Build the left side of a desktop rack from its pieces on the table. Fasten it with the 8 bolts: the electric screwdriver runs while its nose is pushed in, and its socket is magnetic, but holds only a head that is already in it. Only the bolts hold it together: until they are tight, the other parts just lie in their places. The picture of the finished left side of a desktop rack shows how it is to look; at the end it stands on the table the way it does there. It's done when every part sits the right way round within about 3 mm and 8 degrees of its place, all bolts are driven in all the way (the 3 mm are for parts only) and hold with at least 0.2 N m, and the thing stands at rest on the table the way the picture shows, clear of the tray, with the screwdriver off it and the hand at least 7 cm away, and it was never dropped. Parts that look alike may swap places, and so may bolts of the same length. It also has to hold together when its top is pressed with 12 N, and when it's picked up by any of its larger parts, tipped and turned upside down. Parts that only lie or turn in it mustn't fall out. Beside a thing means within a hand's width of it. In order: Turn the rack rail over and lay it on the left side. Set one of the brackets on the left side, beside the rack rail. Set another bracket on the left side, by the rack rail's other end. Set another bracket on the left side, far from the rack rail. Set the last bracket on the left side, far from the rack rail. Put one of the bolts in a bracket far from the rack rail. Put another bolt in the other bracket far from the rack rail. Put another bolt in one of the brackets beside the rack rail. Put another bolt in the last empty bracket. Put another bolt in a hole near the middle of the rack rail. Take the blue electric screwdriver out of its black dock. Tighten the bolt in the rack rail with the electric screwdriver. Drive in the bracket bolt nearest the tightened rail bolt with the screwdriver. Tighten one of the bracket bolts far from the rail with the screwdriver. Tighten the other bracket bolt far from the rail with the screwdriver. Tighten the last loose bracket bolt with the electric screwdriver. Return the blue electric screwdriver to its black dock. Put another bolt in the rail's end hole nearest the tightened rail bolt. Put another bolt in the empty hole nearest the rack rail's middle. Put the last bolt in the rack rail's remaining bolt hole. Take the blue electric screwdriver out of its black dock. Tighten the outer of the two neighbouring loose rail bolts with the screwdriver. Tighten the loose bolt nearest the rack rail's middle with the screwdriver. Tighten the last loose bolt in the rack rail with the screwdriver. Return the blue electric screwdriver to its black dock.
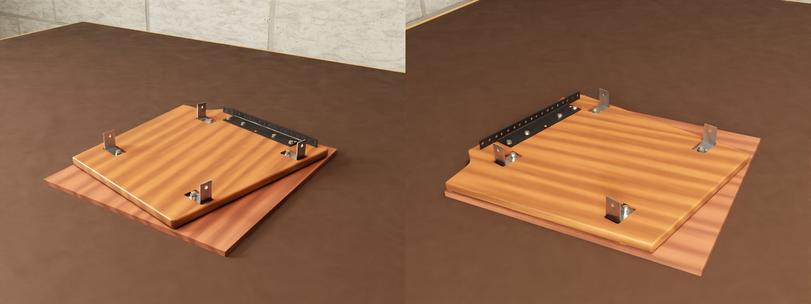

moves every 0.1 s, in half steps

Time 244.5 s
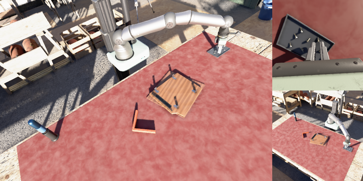C551 R634699481509599495467499406011e539628492

R500506500500502500500
R500512498500506500500
R498514498
R498510500
R500506500
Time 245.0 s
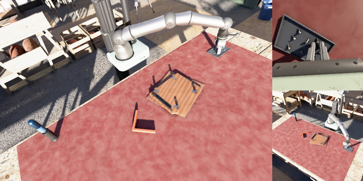C551 R633702481509599495464499407011e539628491

hold
R500502500
R500500500500500500497
R500500500500500500507
R500500500500500500507
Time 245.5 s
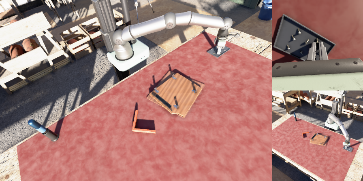C551 R633703481509599495464499407007e539628491

R500500500500500500507
hold
hold
R500500500500500500507
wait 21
R500494500
R500478500
R498458498
R487438496497496504500
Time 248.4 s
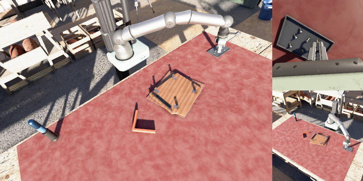C551 R633698481509599495464499407006e538626492

R470436486493492511500
R448454470490486517500
R430478454489480524500
R419490450487478526500
R419496450487478528500
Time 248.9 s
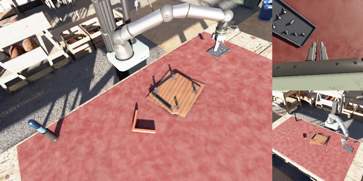C551 R618688472494599486480485403006e533613490

R421498451489478528500
R424502453489478528500
R422502455492478529500
R422504455492478531500
R424504453492480529500
